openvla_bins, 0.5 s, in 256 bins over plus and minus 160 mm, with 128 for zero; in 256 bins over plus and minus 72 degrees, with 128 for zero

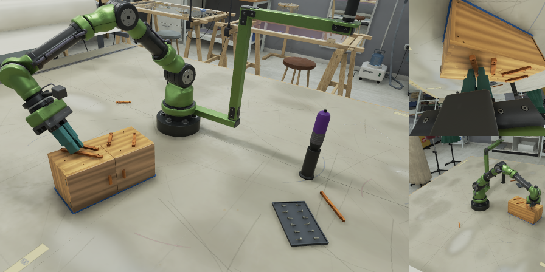R -335 27 798, 50 80 33, 20 -48 85, 8. Camera 1348, 6 -86 -51

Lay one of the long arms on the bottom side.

127 129 128 128 128 128 15
